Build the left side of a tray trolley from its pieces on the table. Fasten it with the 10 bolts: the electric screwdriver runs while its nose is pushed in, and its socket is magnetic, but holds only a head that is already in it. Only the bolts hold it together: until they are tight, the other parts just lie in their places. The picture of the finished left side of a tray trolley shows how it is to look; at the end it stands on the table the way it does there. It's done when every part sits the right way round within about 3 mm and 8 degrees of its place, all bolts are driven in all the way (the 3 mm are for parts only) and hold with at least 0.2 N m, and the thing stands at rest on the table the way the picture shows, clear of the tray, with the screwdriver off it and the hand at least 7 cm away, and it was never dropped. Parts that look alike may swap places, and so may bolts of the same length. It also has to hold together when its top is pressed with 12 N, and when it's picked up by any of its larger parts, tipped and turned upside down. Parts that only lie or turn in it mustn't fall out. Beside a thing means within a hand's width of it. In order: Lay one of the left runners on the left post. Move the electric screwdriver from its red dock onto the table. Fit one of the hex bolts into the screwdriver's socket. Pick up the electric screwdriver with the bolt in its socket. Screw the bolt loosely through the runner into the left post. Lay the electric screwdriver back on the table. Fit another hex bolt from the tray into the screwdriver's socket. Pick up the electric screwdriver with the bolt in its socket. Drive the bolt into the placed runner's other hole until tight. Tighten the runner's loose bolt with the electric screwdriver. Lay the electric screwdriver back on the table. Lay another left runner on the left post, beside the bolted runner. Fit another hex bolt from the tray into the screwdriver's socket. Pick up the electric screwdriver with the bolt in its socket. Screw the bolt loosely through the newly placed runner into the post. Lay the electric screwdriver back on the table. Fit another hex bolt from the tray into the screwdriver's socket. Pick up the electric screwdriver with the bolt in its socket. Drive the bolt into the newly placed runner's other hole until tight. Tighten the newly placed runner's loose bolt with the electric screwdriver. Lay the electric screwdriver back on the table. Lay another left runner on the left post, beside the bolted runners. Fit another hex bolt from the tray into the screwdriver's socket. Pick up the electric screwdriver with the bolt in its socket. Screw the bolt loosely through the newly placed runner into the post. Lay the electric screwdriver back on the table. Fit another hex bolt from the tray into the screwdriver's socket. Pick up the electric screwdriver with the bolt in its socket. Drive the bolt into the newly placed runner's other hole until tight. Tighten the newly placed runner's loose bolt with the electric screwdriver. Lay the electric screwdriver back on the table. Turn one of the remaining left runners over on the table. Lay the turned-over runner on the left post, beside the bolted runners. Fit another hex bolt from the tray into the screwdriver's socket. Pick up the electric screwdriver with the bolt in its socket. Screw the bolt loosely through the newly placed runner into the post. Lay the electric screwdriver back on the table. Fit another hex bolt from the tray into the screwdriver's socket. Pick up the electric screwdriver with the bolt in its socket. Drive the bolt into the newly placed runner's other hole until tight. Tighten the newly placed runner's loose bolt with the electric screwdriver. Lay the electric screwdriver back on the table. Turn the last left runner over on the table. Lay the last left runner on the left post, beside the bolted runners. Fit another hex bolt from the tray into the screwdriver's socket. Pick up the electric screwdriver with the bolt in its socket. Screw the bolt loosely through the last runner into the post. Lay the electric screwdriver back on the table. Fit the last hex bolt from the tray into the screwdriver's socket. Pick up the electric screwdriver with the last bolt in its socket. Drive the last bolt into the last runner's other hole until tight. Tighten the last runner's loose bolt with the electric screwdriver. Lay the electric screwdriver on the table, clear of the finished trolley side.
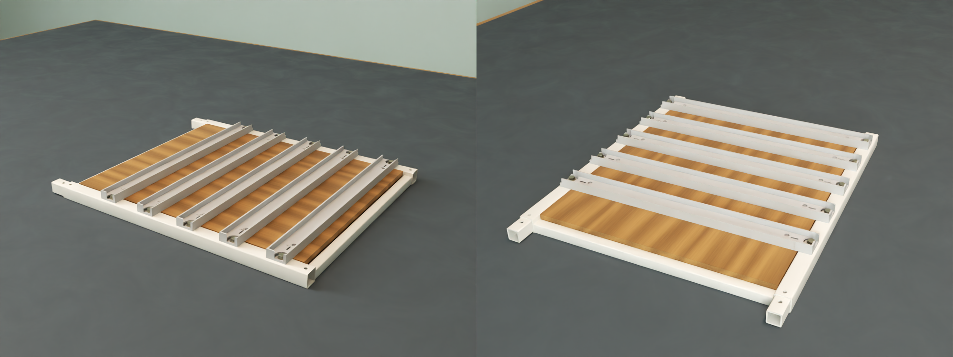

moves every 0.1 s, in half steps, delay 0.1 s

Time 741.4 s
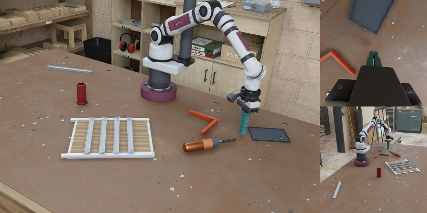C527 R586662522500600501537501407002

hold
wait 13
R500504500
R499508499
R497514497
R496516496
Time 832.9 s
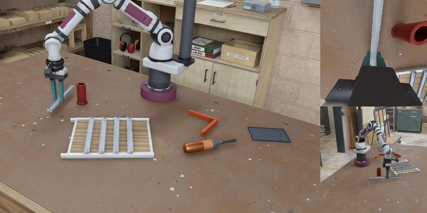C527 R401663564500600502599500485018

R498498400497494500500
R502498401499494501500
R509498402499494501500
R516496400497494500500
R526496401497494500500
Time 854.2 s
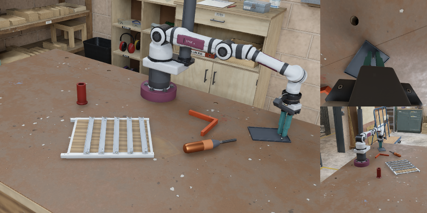C527 R630670538502600500552499415010

hold
hold
hold
hold
hold
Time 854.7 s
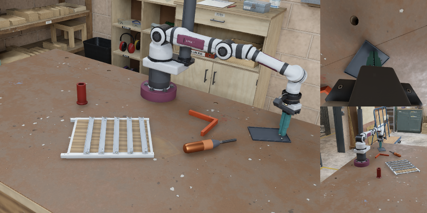C527 R630670538502600500552499415002

hold
hold
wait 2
R500494500
R500486500
R496480499
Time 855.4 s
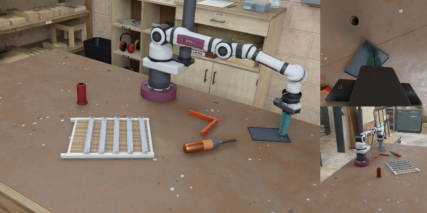C527 R630669538502600500552499415002

R487478496
R474480490500502500500
R463486484500504500500
R451490482499506501500
R441492478500506503500
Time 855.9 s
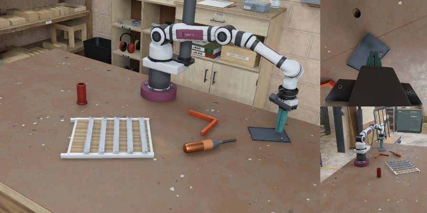C527 R622665535502600500550499413002

R431492474501506501500
R421492470501508501500
R417490469500510503500
R414486466500510503500
R414484466502508504500
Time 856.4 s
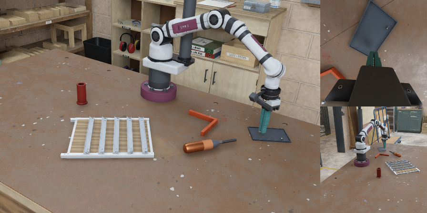C527 R602662527503600500543499410002

R420484469502508504500
R434492474500508503500
R450500481
R468508487500502503500
R486512492
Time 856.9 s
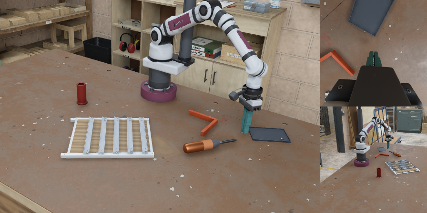C527 R586661521501600501538500408002

R496510496
hold
hold
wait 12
R500502500
R500506500
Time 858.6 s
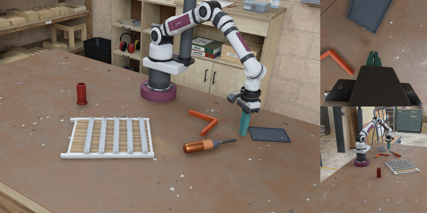C527 R586662520501600501538500407002

R497512500
R496516499
R496516499
R499514499
R499512499
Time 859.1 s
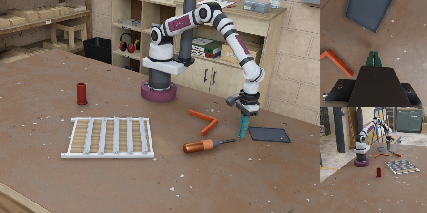C527 R585665520501600501538500407002

R494506497
R491502497
R494502497
R496502499
R496504499
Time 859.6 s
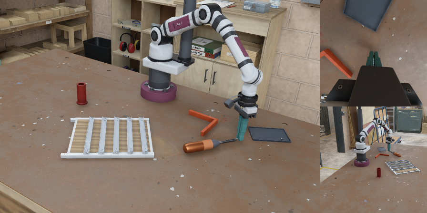C527 R584667519501600501538500407002

R496504499
hold
R496502499501500499500
R496500499507500487500
R496498499510500474500
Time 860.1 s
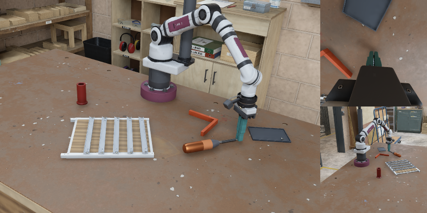C527 R583667519503600502538501407002

R497494497512500470500
R497494497512500473500
R499496499507500484500
R499498499
hold
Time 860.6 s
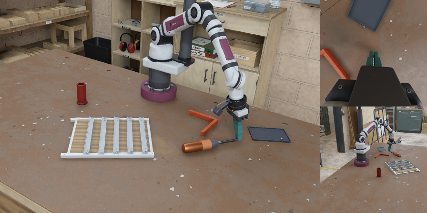C527 R583666519523597510538500407002

hold
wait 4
R500500497500502500500
R501500493
R503498491500502500500
R501500490499504501500
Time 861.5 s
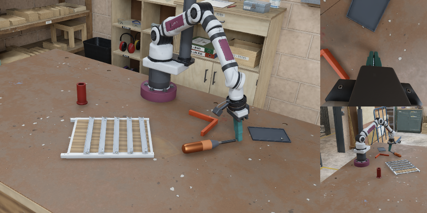C527 R583666518524597510537500407002

R501500493
R501500493500504500500
R503500491
R503498491500504500500
R501498493
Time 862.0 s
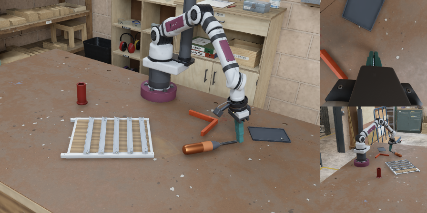C527 R584666516524597509534501406002

R503500491500502500500
R503500491500502500500
R501500493500504500500
R501500493
R503498491499504501500
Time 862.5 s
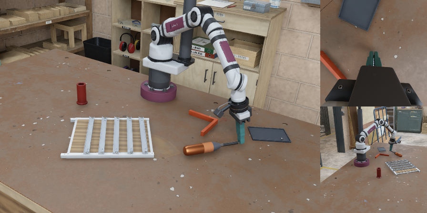C527 R585666514524597509531501405002

R503498491
R501500493500502500500
R503500491500504500500
R503498491
hold
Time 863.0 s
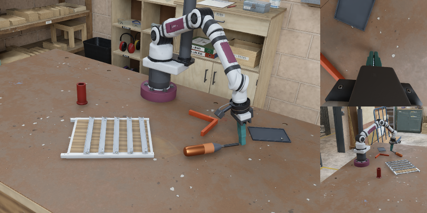C527 R585666512524597508528501404002

hold
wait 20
R499500501500498500500
R496502504499492499500
R496502507499488499500
R495502509500492500500
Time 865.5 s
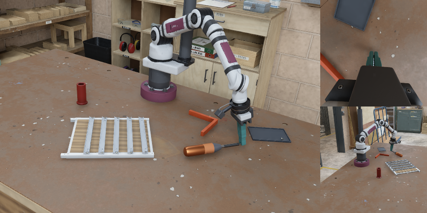C527 R585666512524597508532500405002

R496500507501496501500
R496500507501496501500
R496502507500496500500
R497502509
R497500509500498500500
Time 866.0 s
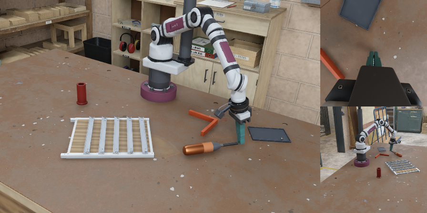C527 R584667514524597509536500407002

R496500507501496501500
R495500509
R495502509500498500500
R496500507500496500500
R496500507
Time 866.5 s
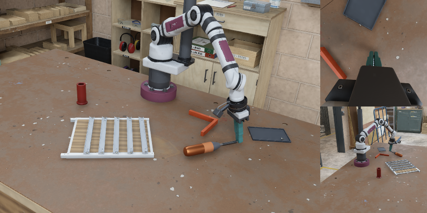C527 R583667516523597509538500408002

R496500507500498500500
R496502507500498500500
R496502507500496500500
R495500509
R496500507500498500500
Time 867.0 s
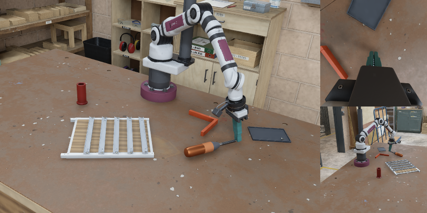C527 R582667518523597510541500409001

hold
hold
hold
hold
hold
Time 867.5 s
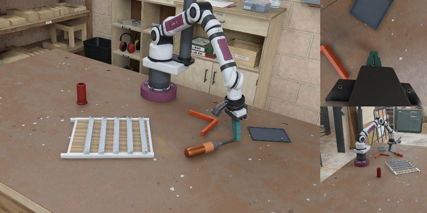C527 R582666519523597510542499409001

hold
hold
hold
hold
hold
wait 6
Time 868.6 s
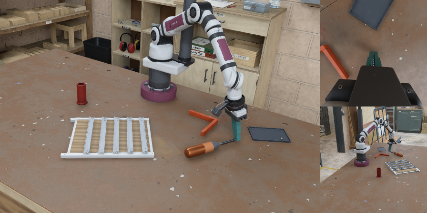C527 R582666519523597510542500409001

hold
R499500499
R499500499501500501515
R497500497500500500510
R499500499500500500500
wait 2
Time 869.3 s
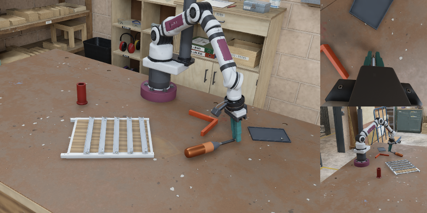C527 R581666519523597511542500409011

R500500500
hold
hold
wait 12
R503498503
R510496507
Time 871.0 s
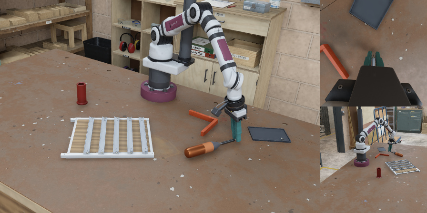C527 R581666519523597511542500409011

R514486508503506500540
R507466504510520498540
R494452500515534498540
R483454498521548498540
R473464500527554498540
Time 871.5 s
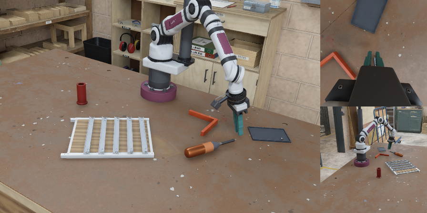C527 R582657519527595514519509402011

R466478504530556498540
R464490510531558499540
R462494514531556502536
R462496514531556502500
R464496515534554502500
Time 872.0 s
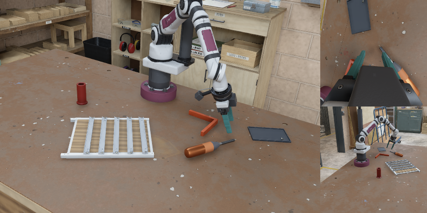C527 R572654522538589523468536412058

R465498514534552502500
R465498514535552503500
R468498511537552504500
R469498504538552506500
R472500498538550506500
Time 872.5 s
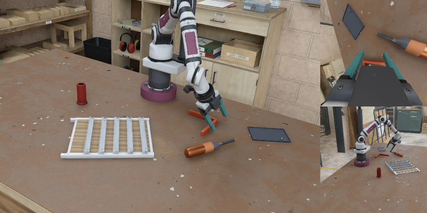C527 R563653524550582529432558454060

R474498490540550507500
R480498481541548506500
R483498474541548506500
R489498468543546507500
R490498464543546507500
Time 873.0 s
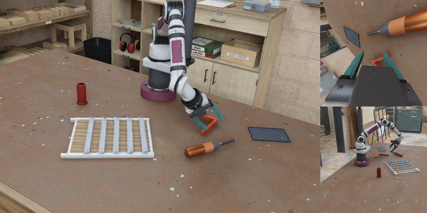C527 R558653519560572535421560512060

R492498462543544507500
R493498461543542507500
R493498461543540507500
R490498461543540507500
R487500461543538507500
